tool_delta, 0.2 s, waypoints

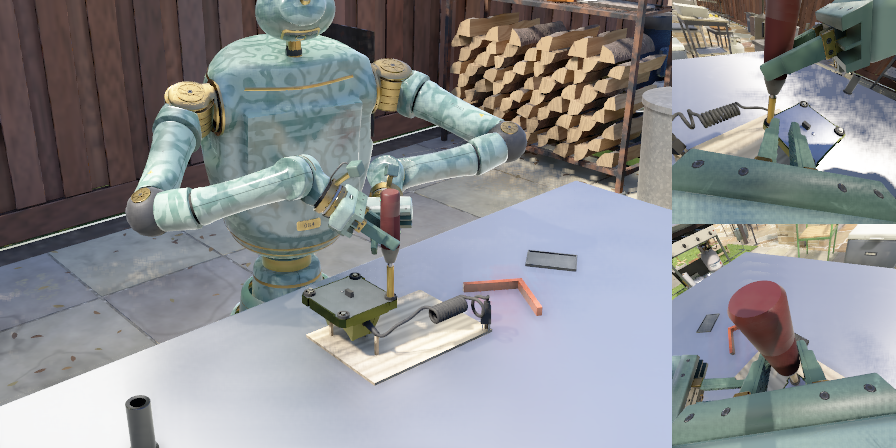R 94 642 1403, 83 55 -9, -10 0 -99, 36. L 77 695 1480, -12 36 -93, -99 7 15, 15. Base. Camera 1623, -1 40 92, 100 2 0

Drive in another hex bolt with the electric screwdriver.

R495501503500499501464 L500500501 B500500500
